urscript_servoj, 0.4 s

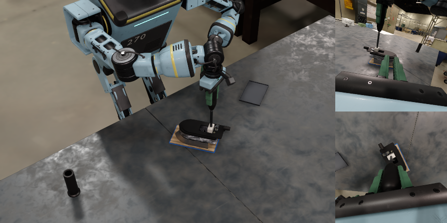R joints 120 6 -81 63 87 -99 36, 591 -23 997, 2 0 -100, 35 -94 1, 35. L joints 25 59 -40 140 -34 -11 -107, 383 109 920, 64 -77 -3, -77 -64 0, 12. Torso joints 402. Base. Camera 1572 -867 2164, -61 40 -69, 58 81 -4
servoj([2.0944, 0.1118, -1.4148, 1.1041, 1.5271, -1.7316, 0.6289]) # right
rq_move(174) # right
servoj([0.4382, 1.0212, -0.7033, 2.4361, -0.5940, -0.1883, -1.8720]) # left
rq_move(228) # left
set_torso([0.402])
set_base([0.000, 0.000, 0.0000])

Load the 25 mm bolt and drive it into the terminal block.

servoj([1.8310, 0.0063, -0.9182, 1.1076, 1.0317, -2.0138, 0.5473]) # right
rq_move(255) # right
servoj([0.4427, 1.0234, -0.7046, 2.4380, -0.5924, -0.1895, -1.8706]) # left
set_torso([0.401])
set_base([0.000, 0.000, 0.0001])
